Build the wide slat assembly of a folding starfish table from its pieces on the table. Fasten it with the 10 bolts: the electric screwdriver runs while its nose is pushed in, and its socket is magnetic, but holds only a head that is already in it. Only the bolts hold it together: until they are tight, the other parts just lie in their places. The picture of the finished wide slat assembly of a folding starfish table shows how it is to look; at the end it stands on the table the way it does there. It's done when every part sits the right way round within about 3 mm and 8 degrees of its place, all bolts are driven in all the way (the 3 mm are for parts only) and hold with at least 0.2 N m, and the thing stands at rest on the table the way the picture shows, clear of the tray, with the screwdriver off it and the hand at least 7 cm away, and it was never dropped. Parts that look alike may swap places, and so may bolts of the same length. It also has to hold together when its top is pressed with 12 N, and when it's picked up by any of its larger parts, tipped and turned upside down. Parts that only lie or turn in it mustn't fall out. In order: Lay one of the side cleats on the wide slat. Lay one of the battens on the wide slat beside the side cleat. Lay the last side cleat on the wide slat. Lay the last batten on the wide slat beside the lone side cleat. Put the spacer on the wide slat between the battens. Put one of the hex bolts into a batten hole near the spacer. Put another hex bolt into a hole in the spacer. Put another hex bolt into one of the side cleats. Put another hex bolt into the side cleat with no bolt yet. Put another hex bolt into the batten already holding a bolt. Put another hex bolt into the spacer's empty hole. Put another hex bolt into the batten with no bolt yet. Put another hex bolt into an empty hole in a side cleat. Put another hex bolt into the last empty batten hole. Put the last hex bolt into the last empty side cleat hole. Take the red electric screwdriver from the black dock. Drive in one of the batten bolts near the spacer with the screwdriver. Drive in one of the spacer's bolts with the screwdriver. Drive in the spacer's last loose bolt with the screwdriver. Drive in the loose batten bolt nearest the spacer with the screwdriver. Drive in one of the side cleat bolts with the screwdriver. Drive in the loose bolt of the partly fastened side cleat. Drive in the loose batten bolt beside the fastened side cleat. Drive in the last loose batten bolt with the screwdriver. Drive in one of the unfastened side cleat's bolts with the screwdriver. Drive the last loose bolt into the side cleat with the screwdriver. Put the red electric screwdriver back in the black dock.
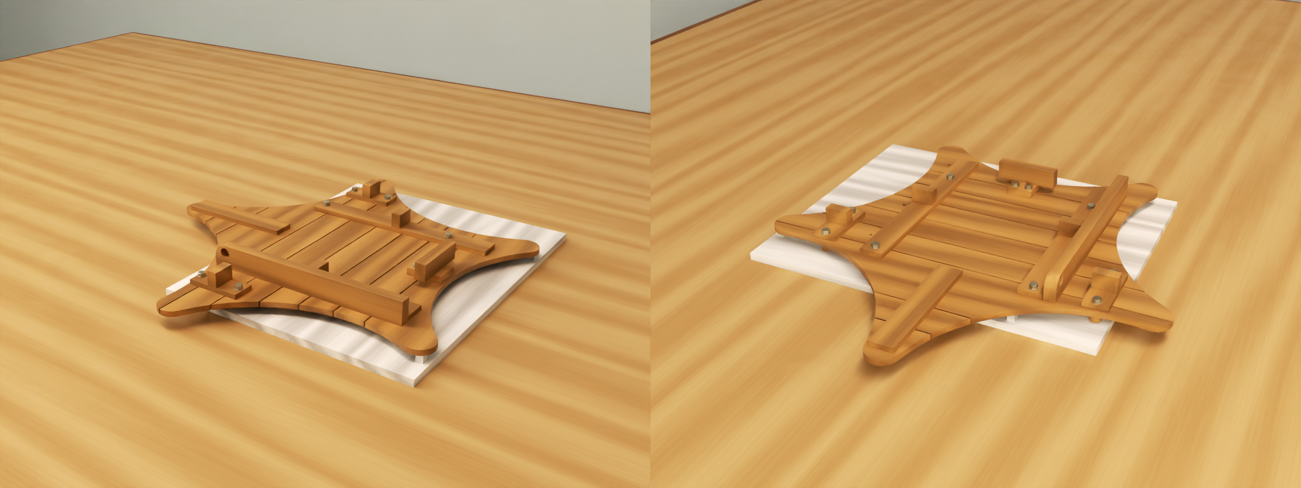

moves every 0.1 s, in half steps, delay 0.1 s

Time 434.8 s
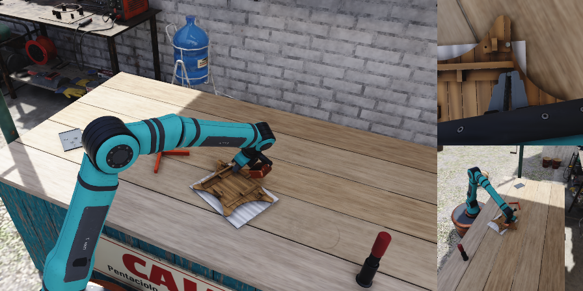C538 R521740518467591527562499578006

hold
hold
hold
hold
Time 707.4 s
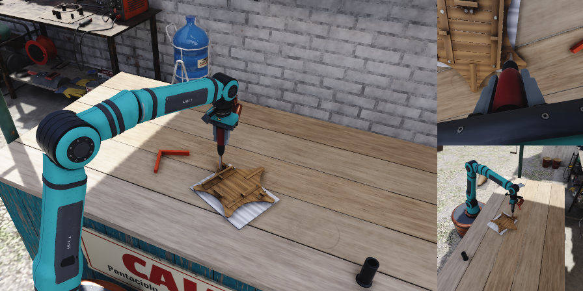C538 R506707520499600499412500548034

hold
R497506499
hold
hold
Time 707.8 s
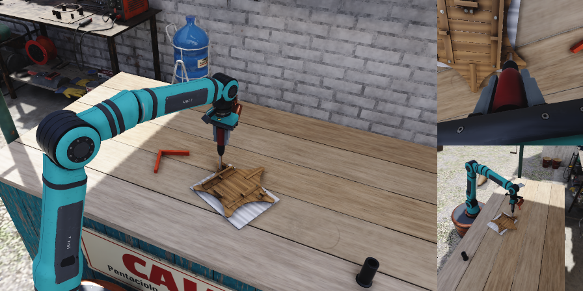C538 R506707520499600499412500548034

hold
hold
hold
hold
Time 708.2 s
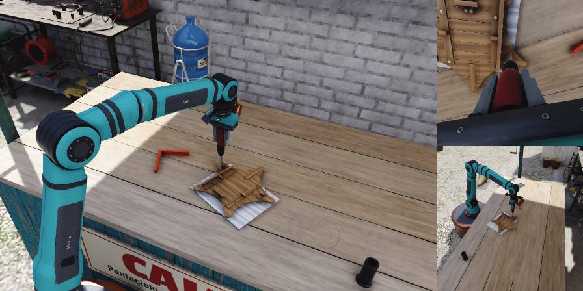C538 R506707520500600499412500548034

hold
R497506499
hold
hold
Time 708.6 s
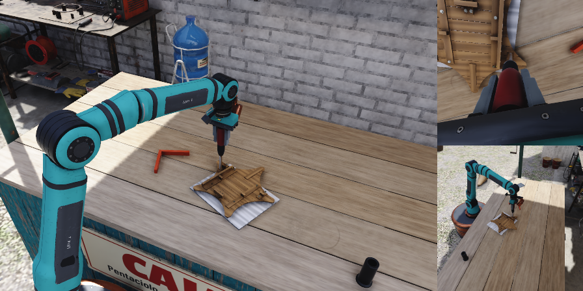C538 R506707520500600499412500548034

hold
hold
hold
hold
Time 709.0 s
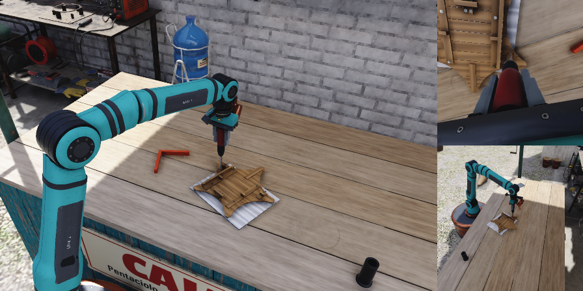C538 R506708520500600499412500548034

hold
R497506499
hold
hold
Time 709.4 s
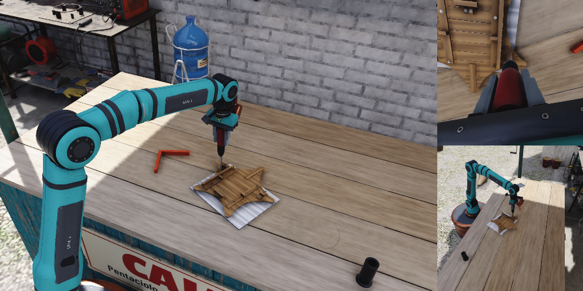C538 R506708520500600499412500548034

hold
hold
R499504498500500500500
hold
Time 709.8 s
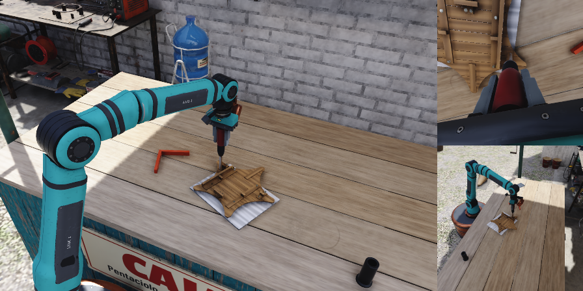C538 R506708520500600499412500547034

hold
hold
R497504499
hold
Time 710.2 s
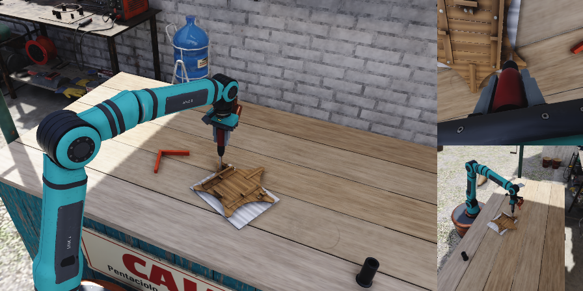C538 R506708520499600499412500548034

hold
hold
hold
hold
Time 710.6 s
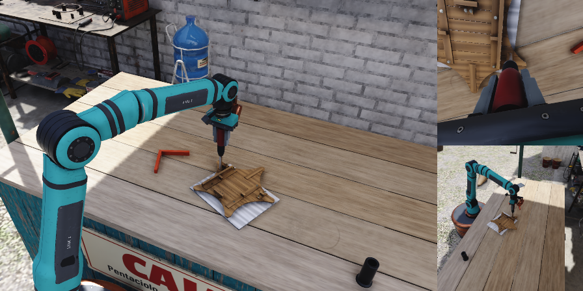C538 R506708520500600499412500548034

hold
hold
hold
hold
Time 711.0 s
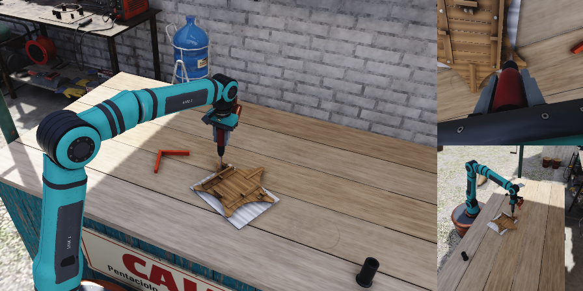C538 R506708520500600499412500548034

hold
R501500493504500500500
R505498488508500502500
R511496474519500506500
R517500464526500511500
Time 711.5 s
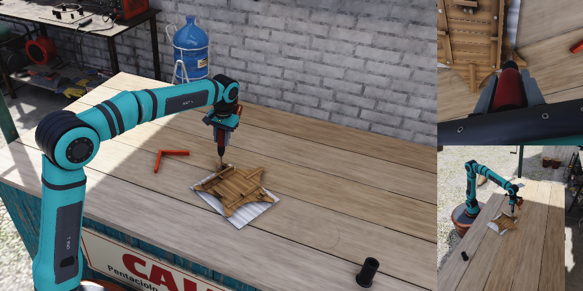C538 R506707519498600502412497547034

R518502454533500511500
R518504449536500512500
R517506450533500512500
R513508452532500510500
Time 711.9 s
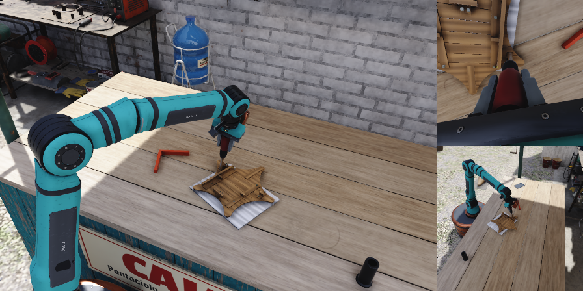C538 R510708512489596524413479545034

R509504464522500509500
R504496478512500505500
R497484495498500501500
R493474508492500497500
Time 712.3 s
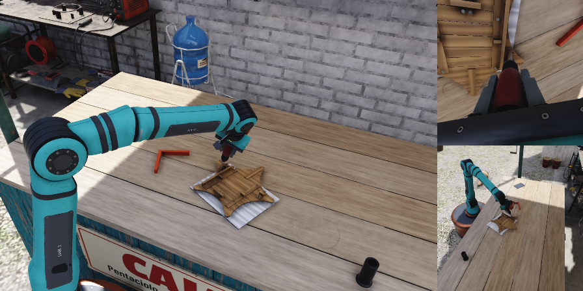C538 R511709507484592536414469542034

R492470511491500495500
R494472510
R498472514494500496500
R499466521490500494500
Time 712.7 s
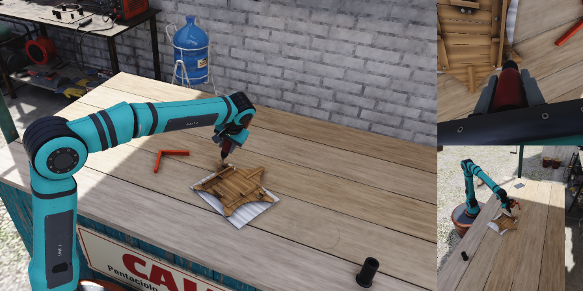C538 R511705508486594532414473543034

R501458533482500491500
R499458543477498489500
R502466553471498488500
R502480557468500485500
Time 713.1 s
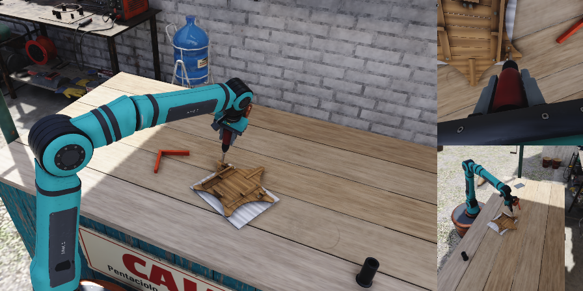C538 R511700514491597521412482545034

R503496555469500487500
R503508546472502490500
R503512532480500492500
R502510521487500493500
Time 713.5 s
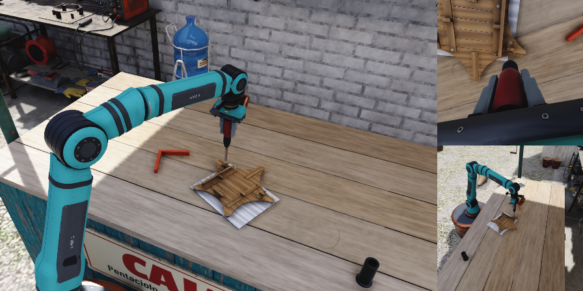C538 R512700523498600503412496547034

R499506512
hold
hold
hold
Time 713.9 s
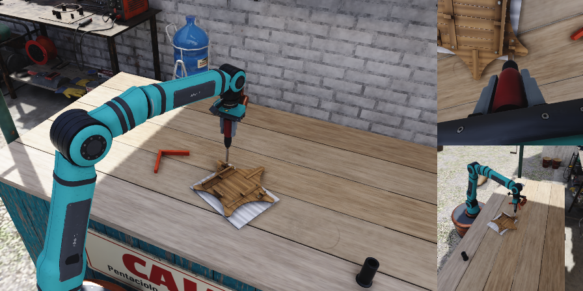C538 R512701525500600499412500547034

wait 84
R498502501
R499510503
R500514504498502501500
R499514503
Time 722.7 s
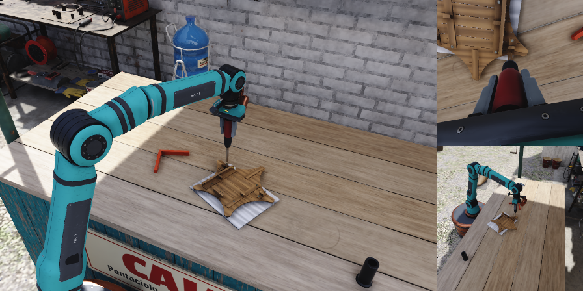C538 R513702525500600499412500547034

R498510501
R497506499
R496502497
hold
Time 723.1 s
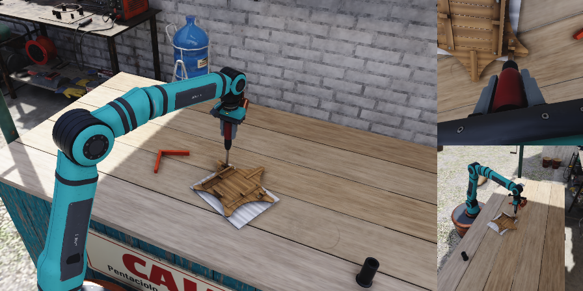C538 R513705526499600498412500548034

R497498499
hold
hold
hold
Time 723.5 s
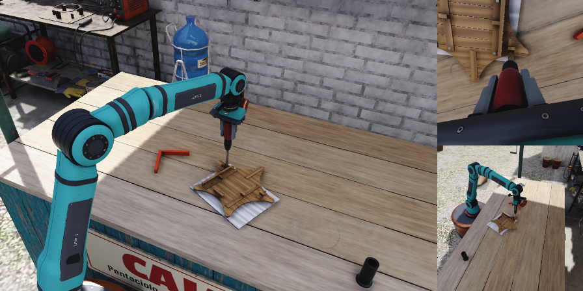C538 R513705526499600499412500548034

R497502499
R497506499
R497510499
R497514499
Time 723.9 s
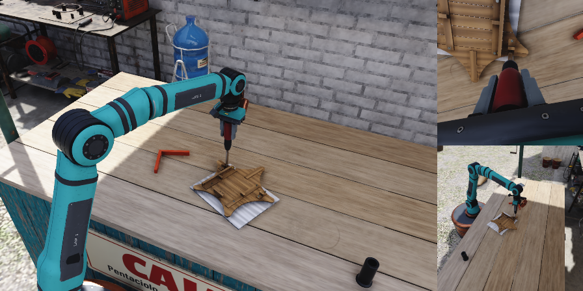C538 R513705526500600499412500548034

hold
hold
R499508498499500498500
hold
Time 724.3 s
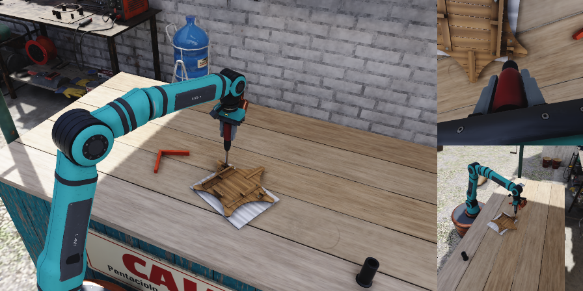C538 R512706526499600499412499547034

hold
hold
hold
hold
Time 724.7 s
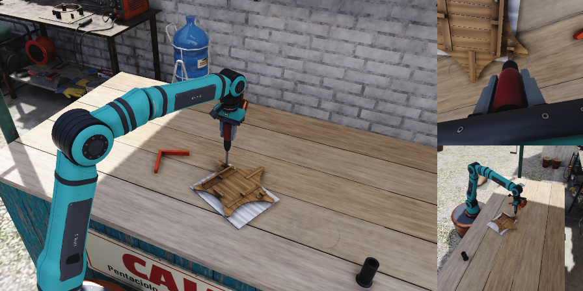C538 R512706526500600500412500547034

R497510499
hold
R502510499
hold
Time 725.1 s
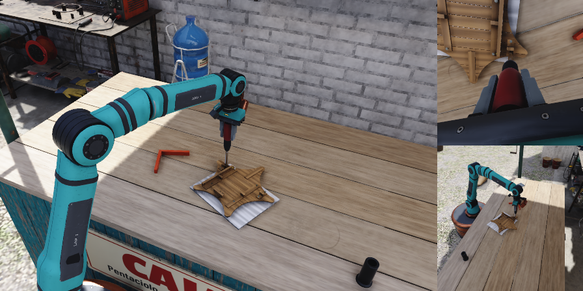C538 R512706526499600499412499547034

hold
hold
hold
R501512497
